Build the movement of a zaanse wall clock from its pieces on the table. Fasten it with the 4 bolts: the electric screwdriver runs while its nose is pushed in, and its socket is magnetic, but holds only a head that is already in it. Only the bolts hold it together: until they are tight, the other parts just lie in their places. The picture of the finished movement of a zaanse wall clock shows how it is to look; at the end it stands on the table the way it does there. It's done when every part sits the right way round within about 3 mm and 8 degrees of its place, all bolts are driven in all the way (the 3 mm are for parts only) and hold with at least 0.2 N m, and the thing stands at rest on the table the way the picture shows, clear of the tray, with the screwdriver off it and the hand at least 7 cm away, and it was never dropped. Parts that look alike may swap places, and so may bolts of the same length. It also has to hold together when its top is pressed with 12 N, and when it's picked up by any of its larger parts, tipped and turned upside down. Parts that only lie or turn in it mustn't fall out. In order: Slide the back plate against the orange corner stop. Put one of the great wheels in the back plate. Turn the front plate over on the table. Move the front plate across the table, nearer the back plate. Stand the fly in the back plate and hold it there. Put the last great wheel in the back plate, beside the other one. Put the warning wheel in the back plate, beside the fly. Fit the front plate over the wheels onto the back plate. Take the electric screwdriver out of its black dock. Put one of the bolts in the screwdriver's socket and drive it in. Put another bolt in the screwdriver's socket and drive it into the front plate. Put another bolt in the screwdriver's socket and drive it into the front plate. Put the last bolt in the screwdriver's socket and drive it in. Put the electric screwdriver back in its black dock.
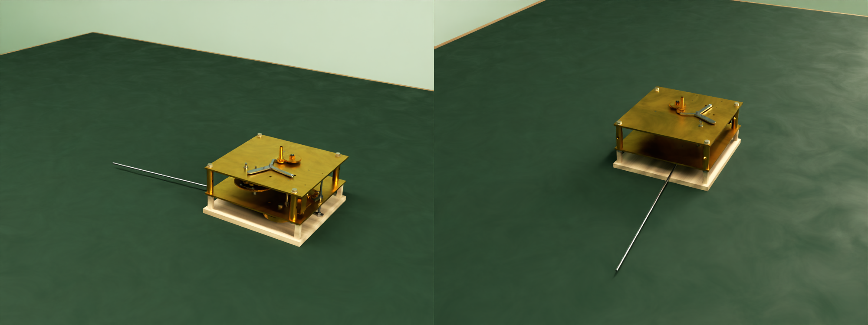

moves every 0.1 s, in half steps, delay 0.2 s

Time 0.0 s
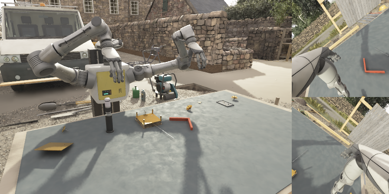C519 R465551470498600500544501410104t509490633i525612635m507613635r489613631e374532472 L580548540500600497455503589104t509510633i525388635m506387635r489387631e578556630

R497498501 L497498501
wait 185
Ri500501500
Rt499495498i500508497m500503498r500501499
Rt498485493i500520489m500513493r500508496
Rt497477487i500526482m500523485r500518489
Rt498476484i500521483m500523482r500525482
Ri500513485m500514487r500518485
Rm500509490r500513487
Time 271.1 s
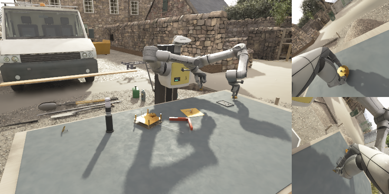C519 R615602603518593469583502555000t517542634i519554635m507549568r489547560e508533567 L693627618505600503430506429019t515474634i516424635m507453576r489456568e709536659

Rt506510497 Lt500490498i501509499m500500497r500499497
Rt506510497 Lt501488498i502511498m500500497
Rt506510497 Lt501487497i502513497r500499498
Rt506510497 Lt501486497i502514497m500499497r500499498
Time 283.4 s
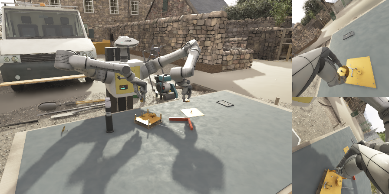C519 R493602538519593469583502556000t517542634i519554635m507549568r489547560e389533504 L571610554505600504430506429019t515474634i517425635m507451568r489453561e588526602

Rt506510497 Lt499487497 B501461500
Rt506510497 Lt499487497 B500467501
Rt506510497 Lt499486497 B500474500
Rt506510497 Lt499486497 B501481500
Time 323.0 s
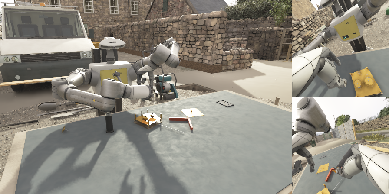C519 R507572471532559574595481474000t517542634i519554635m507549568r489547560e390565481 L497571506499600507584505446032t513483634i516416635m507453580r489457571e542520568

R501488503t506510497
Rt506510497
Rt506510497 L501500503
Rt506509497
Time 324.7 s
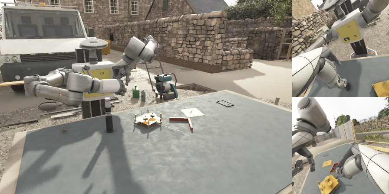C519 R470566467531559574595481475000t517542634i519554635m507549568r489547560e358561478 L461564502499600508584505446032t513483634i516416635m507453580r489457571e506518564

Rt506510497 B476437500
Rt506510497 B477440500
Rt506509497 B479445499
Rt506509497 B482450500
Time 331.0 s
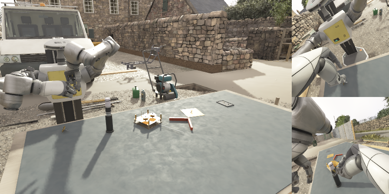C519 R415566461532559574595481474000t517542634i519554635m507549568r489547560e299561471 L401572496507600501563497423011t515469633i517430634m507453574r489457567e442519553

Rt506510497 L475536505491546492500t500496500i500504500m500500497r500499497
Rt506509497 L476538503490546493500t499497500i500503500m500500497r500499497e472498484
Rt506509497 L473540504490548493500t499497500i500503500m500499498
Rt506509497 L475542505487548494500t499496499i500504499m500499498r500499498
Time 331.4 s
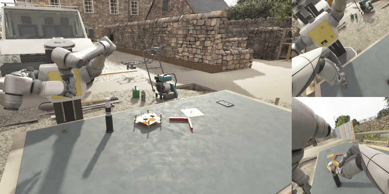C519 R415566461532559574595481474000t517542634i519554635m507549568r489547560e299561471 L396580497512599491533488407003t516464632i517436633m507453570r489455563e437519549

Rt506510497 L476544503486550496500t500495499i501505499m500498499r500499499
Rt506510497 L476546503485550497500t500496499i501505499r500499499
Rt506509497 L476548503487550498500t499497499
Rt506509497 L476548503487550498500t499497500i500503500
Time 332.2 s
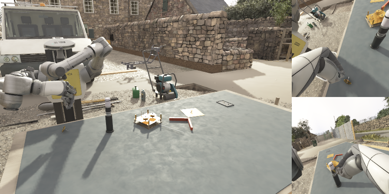C519 R414566461532559574595481474000t517542634i519554635m507549568r489547560e299561471 L387601496501594466462469413000t517457632i518443633m507451568r489454560e432519546

Rt506509497 L478552500487550506500t499496499
Rt506509497 L480550501487548506500t499507503i499492503m500501503r500501502
Rt506510497 L482548502488544507500m500502509r500502508
Rt506510497 L488534504492534504500
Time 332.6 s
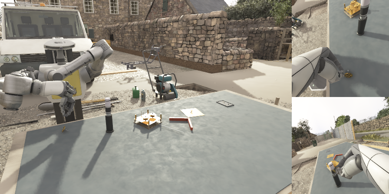C519 R414566461532559574595481474000t517542634i519554635m507549568r489547560e299561471 L382613494484590460434460436000t518456632i518443633m507451568r489454560e433523544

Rt506509497 L493520503493522503500r500501506
Rt506509497 L496508502496512502500t500501500m499500502r500501505
Rt506509497 Lm499500502
Rt506510497 Lm500500502
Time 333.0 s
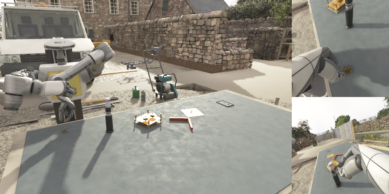C519 R415566461532559574595481474000t517542634i519554635m507549568r489547560e299561471 L380620494472587460423454455003t516463635i517435636m507453577r489456568e435527544

Rt506510497 Lm500500502
Rt506509497 Lm500500502
Rt506509497
Rt506509497
Rt506510497
Rt506510497
Rt506509497
Rt506509497
Rt506509497
Rt506510497
Rt506510497
Rt506509497
Rt506509497
Rt506509497
Rt506510497
Rt506510497
Rt506510497
Rt506509497
Rt506509496
Rt506509496
Rt506510497
Rt506510497
Rt506510497
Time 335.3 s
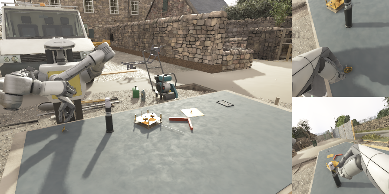C519 R414566461532559574595481474000t517542633i519554635m507549568r489547560e299561471 L380620494471587460423454456003t516464635i517435636m507453580r489457572e436527544

Rt506510497
Rt506510497
Rt506510497
Rt506510497
Rt506509497
Rt506509497
Rt506510497
Rt506510497
Rt506510497
Rt506509497
Rt506509497
Rt506509497
Rt506510497
Rt506510497
Rt506509497
Rt506509497
Rt506509497
Rt506510497
Rt506510497
Rt506509497
Rt506509497
Rt506509497
Rt506510497
Rt506510497
Rt506509497
Rt506509497
Rt506509497
Rt506510497
Rt506510497
Rt506509497
Rt506509497
Rt506509497
Rt506510497
Rt506510497
Rt506509497
Rt506509497
Rt506509497
Rt506509497
Rt506510497
Rt506510497
Rt506509497
Rt506509497
Rt506509497
Rt506510497
Rt506510497
Rt506509497
Rt506509497
Rt506509497
Rt506510497
Rt506510497
Rt506509497
Rt506509497
Rt506509497
Rt506510497
Rt506510497
Rt506509497
Rt506509497
Rt506509497
Rt506510497
Rt506510497
Rt506509497
Rt506509496
Rt506509497
Rt506510497
Rt506510497
Rt506510497
Rt506510497
Rt506510497
Rt506510497 L504504501
Rt506509497 L513510499503502499500
Rt506509497 L517518499504504501500
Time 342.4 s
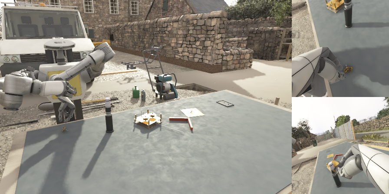C519 R414566461532559574595481474000t517542634i519554635m507549568r489547560e299561471 L380620494471587460423454456003t516464635i517435636m507453580r489457572e436527544

Rt506509497 L516524498504506501500e508518496
Rt506510497 L508522496
Rt506510497 L499516494
Rt506510497 L495514497
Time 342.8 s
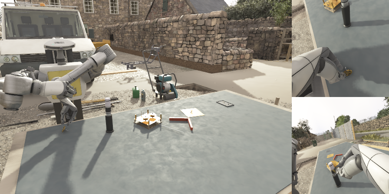C519 R415566461532559574595481474000t517542634i519554635m507549568r489547560e299562471 L383625493470588464422456457003t516464635i517435636m507453580r489457572e437530543

Rt506509497 L494512498
Rt506509497 L497508498
Rt506509497 L498504499
Rt506510497 L499502502
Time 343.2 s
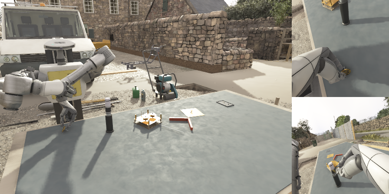C519 R414566461532559574595481474000t517542634i519554635m507549568r489547560e299562471 L382628492470588464422455457003t516464635i517435636m507453580r489457572e436532541

Rt506510497
Rt506509497
Rt506509497
Rt506509497
Rt506510497
Rt506510497 Lt501497500i500502500
Rt506509497 Lt501495500i500505500
Rt506509497 Lt501495500i500505500
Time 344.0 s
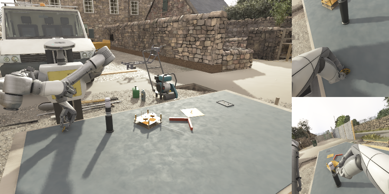C519 R414566461532559574595481474000t517542634i519554635m507549568r489547560e299562471 L381628492470588463422455457003t516464635i517435636m507453580r489457572e436532541

Rt506509497 Lt501495500i501506500
Rt506510497 Lt501495500i501506500
Rt506510497 Lt501495500
Rt506509497 Lt500496498i500504498r500500499
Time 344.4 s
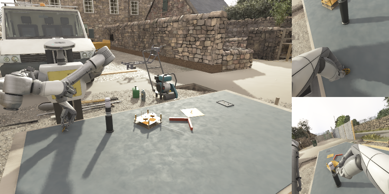C519 R414566461532559574595481474000t517542634i519554635m507549568r489547560e299562471 L381628492470588463422455457000t517458635i518441636m507453580r489457572e436532541

Rt506509497 Lt501492496i501508496m500500497r500500497
Rt506509497 Lt501489495i502511495
Rt506510497 Lt501490496i502510496m500500496r500500497
Rt506510497 Lt501490497m500500497r500500497
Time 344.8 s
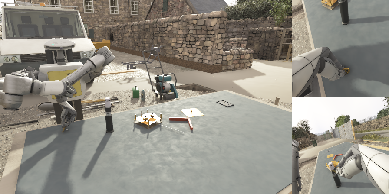C519 R414566461532559574595481474000t517542634i519554635m507549568r489547560e299562471 L382628492470588463422455457000t517456634i518443635m507453578r489457570e436532541

Rt506509497 Lt500491497m500500497r500500497
Rt506509497 Lt500491497m500500497r500500497
Rt506509497 Lt500491497m500500497r500499497
Rt506510497 Lt500491497m500500497r500499497
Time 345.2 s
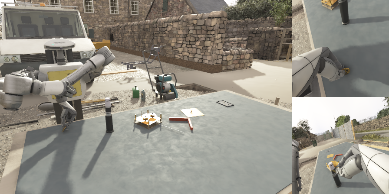C519 R414566461532559574595481474000t517542634i519554635m507549568r489547560e299562471 L381628492470588463422455457000t517456634i518443635m507453574r489457566e436532541

Rt506510497 Lt500491497m500500497r500499497
Rt506510497 Lt500491497m500500497r500499497
Rt506509497 Lt500491497m500499497
Rt506509496 Lt500491497r500499499
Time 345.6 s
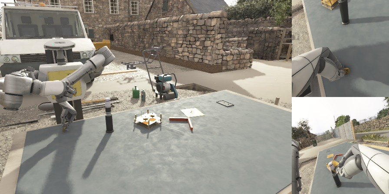C519 R414566461532559574595481474000t517542634i519554635m507549568r489547560e299562471 L381628492470588463422455457000t517456634i518443635m507453571r489455562e436532541

Rt506509496 Lt500491497m500499498r500498499
Rt506510497 Lt500490497m500499499
Rt506510497 Lt500490497
Rt506510497 Lt500490497
Rt506510497 Lt500491496
Rt506510497 Lt500491496
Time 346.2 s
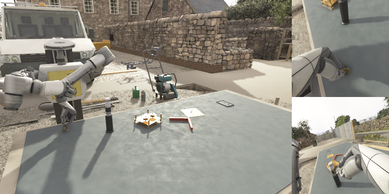C519 R414566461532559574595481474000t517542633i519554635m507549568r489547560e299562471 L381628492470588463422455457000t517456634i518443635m507451568r489453560e436532541

Rt506510497 Lt500491496
Rt506510497 Lt500491497
Rt506509497 Lt500491497
Rt506509497 Lt500491497
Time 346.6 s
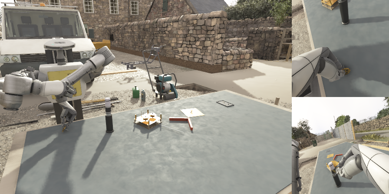C519 R414566461532559574595481474000t517542634i519554635m507549568r489547560e299562471 L381628492470588463422455457000t517456634i518443635m507451568r489453560e436532541

Rt506510497 Lt500490497
Rt506510497 Lt500490497
Rt506510497 Lt500490497
Rt506509497 Lt500491497
Rt506509497 Lt500491497
Rt506509497 Lt500491497
Rt506510497 Lt500491497
Rt506510497 Lt500491497
Rt506509497 Lt500491497
Rt506509497 Lt500491497
Rt506509497 Lt500491497
Rt506510497 Lt500491497
Rt506510497 Lt500491497
Rt506509497 Lt500491497
Rt506509497 Lt500491497
Rt506509497 Lt500491497
Rt506510497 Lt500491497
Rt506510497 Lt500491497
R501486503t506509497 L501492503t500491497
R501466503t506509497 L502484504t500491497
R502464504t506509497 L502470504t500491497
Rt506510497 L501456503t500491497
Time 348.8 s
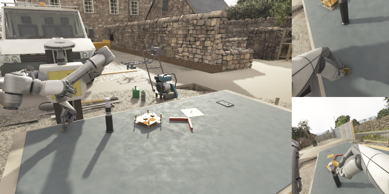C519 R414564460532559574595481474000t517542634i519554635m507549568r489547560e299561471 L382628492470588463422456457000t517456634i518443635m507451568r489453560e436532541

Rt506510497 L499456502t500491497
Rt506509497 L500468500t500491497
Rt506509497 L500482500t500491497
Rt506509497 L501492503t500491497
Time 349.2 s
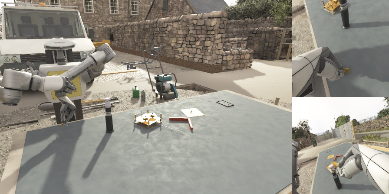C519 R415561461532559574595481474000t517542634i519554635m507549568r489547560e300559471 L382620492470588463422455457000t517456634i518443635m507451568r489453560e437528543

Rt506509497 L501496503t500491497
Rt506510497 Lt500491497
Rt506510497 Lt500491497
Rt506509497 Lt500491497
Rt506509497 Lt500491497
Rt506509497 Lt500491497 B499504500
Rt506509497 Lt500491497 B499513500
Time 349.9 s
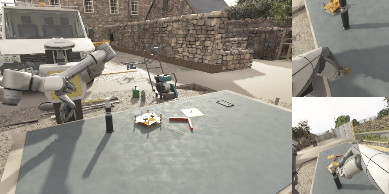C519 R415561461532559574595481474000t517542634i519554635m507549568r489547560e300559471 L382618492470588463422455457000t517456634i518443635m507451568r489453560e437527544

Rt506510497 Lt500491497 B498524500
Rt506510497 L507498504499500502500t500491497 B496534500
Rt506509497 L506498506t500491497 B495542501
R501496506t506509497 Lt500491497 B494550501
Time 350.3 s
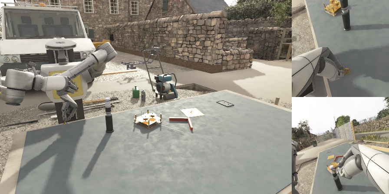C519 R418561463532559574595481474000t517542634i519554635m507549568r489547560e304559474 L385618494470588464421456457000t517456634i518443635m507451568r489453560e441527547

Rt506509497 Lt500491497 B494557500
Rt506510497 Lt500491497 B493562500
Rt506510497 Lt500491497 B493566501
Rt506509497 Lt500491497 B492569501
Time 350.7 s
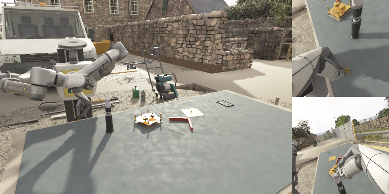C519 R436560475532559574595481475000t517542634i519554635m507549568r489547560e322559486 L403618506470588463422455457000t517456634i518443635m507451568r489453560e459527559

Rt506509497 Lt500491497 B492569501
Rt506509497 Lt500491497 B492568501
Rt506510497 Lt500491497 B493566500
Rt506510497 Lt500491497 B493562500
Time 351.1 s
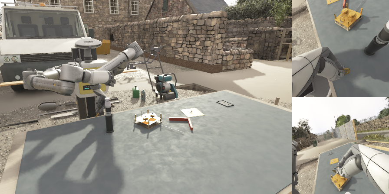C519 R461561491531559574595481475000t517542634i519554635m507549568r489547560e346559502 L428618522470588463422455457000t517456634i518443635m507451568r489453560e483527575

Rt506509497 Lt500491497 B494555501
Rt506509497 Lt500491497 B495548501
Rt506509497 Lt500491497 B496541500
Rt506509497 Lt500491497 B496532500
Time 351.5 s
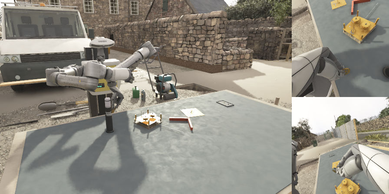C519 R484561506531559574595481475000t517542634i519554635m507549568r489547560e368559516 L450618537470588463422455457000t517456634i518443635m507451568r489453560e505527589

Rt506510497 Lt500491497 B497522500
Rt506510497 Lt500491497 B499511500
Rt506509497 Lt500491497
Rt506509497 Lt500491497
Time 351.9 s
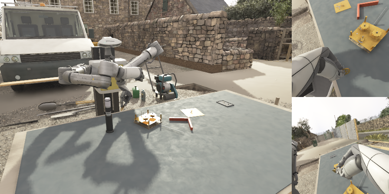C519 R496561514531559574595482475000t517542634i519554635m507549568r489547560e380559524 L462618545470588463422455457000t517456634i518443635m507451568r489453560e517527597

Rt506509497 Lt500490497
Rt506510497 Lt500490497
Rt506510497 Lt500490496
Rt506509497 Lt500491496
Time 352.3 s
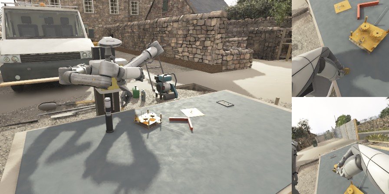C519 R496561514531559575595481475000t517542634i519554635m507549568r489547560e381559524 L462618545470588463422455456000t517456634i518443635m507451568r489453560e518527598

Rt506509497 Lt500491496
Rt506509497 Lt500491497
Rt506510497 Lt500491497
Rt506510497 Lt500491497
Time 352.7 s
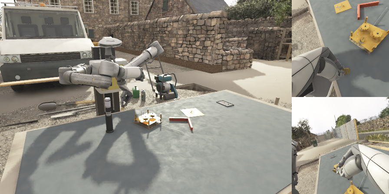C519 R496561514531559575595481475000t517542634i519554635m507549568r489547560e381559524 L463618545470588463422455456000t518456633i518443635m507451568r489453560e518527598

Rt506509497 Lt500490497
Rt506509496 Lt500490497
Rt506509497 Lt500490497
Rt506510497 Lt500491497
Rt506510497 Lt500491496
Rt506510497 Lt500491496
Rt506510497 Lt500491497
Rt506510497 Lt500491497
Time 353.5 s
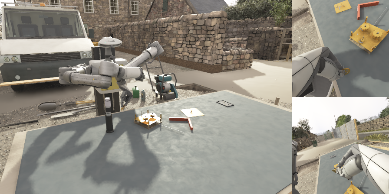C519 R496561514531559575595481475000t517542634i519554635m507549568r489547560e381559524 L463618545470588463422455456000t517456634i518443635m507451568r489453560e518527598

Rt506510497 Lt500491497
Rt506509497 Lt500490497
Rt506509497 Lt500490497
Rt506509497 Lt500490497
Rt506510497 Lt500491497
Rt506510497 Lt500491497
Rt506510497 Lt500491496
Rt506509497 Lt500491496
Rt506509497 Lt500491497
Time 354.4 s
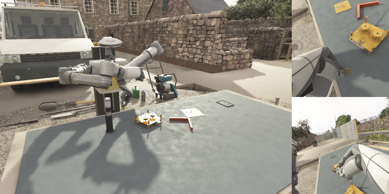C519 R496561514531559575595481475000t517542634i519554635m507549568r489547560e381559524 L463618545470588463422455456000t517456634i518443635m507451568r489453560e518527598

Rt506509497 Lt500491497
Rt506510497 Lt500491497
Rt506510497 Lt500490497
Rt506509497 Lt500490497
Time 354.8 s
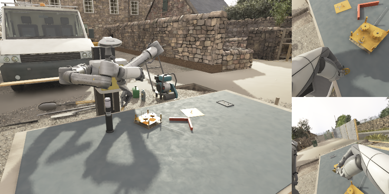C519 R496561514531559575595481475000t517542634i519554635m507549568r489547560e381559524 L463618545470588463422455456000t517456634i518443635m507451568r489453560e518527598

Rt506509497 Lt500490497
Rt506509497 Lt500491497
Rt506510497 Lt500491497
Rt506510497 Lt500491496
Rt506509497 Lt500491496
Rt506509497 Lt500491497
Rt506509497 Lt500491497
Rt506510497 Lt500491497
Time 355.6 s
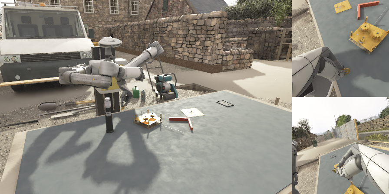C519 R496561514531559575595481475000t517542634i519554635m507549568r489547560e381559524 L463618545470588463422455456000t518456633i518443635m507451568r489453560e518527598

Rt506510497 Lt500490497
Rt506509497 Lt500490497
Rt506509497 Lt500490497
Rt506509497 Lt500491497
Rt506510497 Lt500491497
Rt506510497 Lt500491497
Rt506509497 Lt500491497
Rt506509497 Lt500491496
Rt506509497 Lt500491496
Rt506510497 Lt500491497
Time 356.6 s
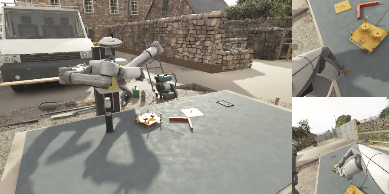C519 R496561514531559575595481475000t517542634i519554635m507549568r489547560e381559524 L463618545470588463422455456000t517456634i518443635m507451568r489453560e518527598

Rt506510497 Lt500491497
Rt506509497 Lt500491497
Rt506509497 Lt500490497
Rt506509497 Lt500490497
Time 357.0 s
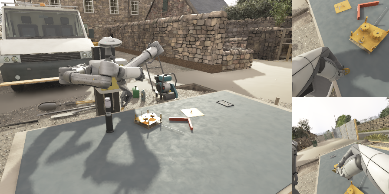C519 R496561514531559575595481475000t517542634i519554635m507549568r489547560e381559524 L463618545470588463422455456000t517456634i518443635m507451568r489453560e518527598

Rt506510497 Lt500491497
Rt506510497 Lt500491497
Rt506509497 Lt500491497
Rt506509496 Lt500491497
Rt506509496 Lt500491497
Rt506510497 Lt500491497
Rt506510497 Lt500491497
Rt506510497 Lt500491497
Rt506510497 Lt500491497
Rt506510497 Lt500491497
Rt506510497 Lt500491497
Rt506510497 Lt500491497
Rt506510497 Lt500491497
Rt506509497 Lt500491497
Rt506509497 Lt500491497
Rt506510497 Lt500491497
Rt506510497 Lt500491497
Rt506510497 Lt500491497
Rt506509497 Lt500491497
Rt506509497 Lt500491497
Rt506509497 Lt500491497
Rt506510497 Lt500491497
Rt506510497 Lt500491497
Rt506509497 Lt500491497
Rt506509497 Lt500491497
Rt506509497 Lt500491497
Rt506510497 Lt500491497
Rt506510497 Lt500491497
Rt506509497 Lt500491497
Rt506509497 Lt500491497
Rt506509497 Lt500491497
Rt506510497 Lt500491497
Rt506510497 Lt500491497
Rt506509497 Lt500491497
Rt506509497 Lt500491497
Rt506509497 Lt500491497
Rt506509497 Lt500491497
Rt506510497 Lt500491497
Rt506510497 Lt500491497
Rt506509497 Lt500491497
Rt506509497 Lt500491497
Rt506509497 Lt500491497
Rt506509497 Lt500491497
Rt506510497 Lt500491497
Rt506510497 Lt500491497
Rt506509497 Lt500491497
Rt506509497 Lt500491497
Rt506509497 Lt501491497
Rt506509497 Lt501491497
Rt506510497 Lt501491497
Rt506510497 Lt501491497
Rt506509497 Lt501491497
Rt506509497 Lt501491497
Rt506509497 Lt501491497
Rt506509497 Lt501491497
Rt506510497 Lt501491497
Rt506510497 Lt501491497
Rt506509497 Lt501491497
Rt506509497 Lt501491497
Rt506509497 Lt501491497
Rt506510497 Lt501491497
Rt506510497 Lt501491497
Rt506509497 Lt501491497
Rt506509497 Lt501491497
Rt506509497 Lt501491497
Rt506509497 Lt501491497
Rt506510497 Lt501491497
Rt506510497 Lt501491497
Rt506509497 Lt501491497
Rt506509497 Lt501491497
Rt506509497 Lt501491497
Rt506510497 Lt501490497
Rt506510497 Lt501490497
Rt506509497 Lt501490497
Rt506509497 Lt501491496
Rt506509497 Lt501491496
Rt506510497 Lt501491496
